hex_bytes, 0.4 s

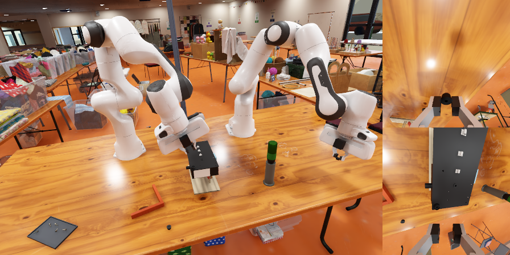R -38 432 716, 33 94 7, 91 -34 23, 19. L 607 561 785, -22 97 -9, 45 2 -89, 15. Camera 651, -3 43 90, 100 7 0

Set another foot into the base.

9D78D954F272814807C6A47161669885A5A3856DDB
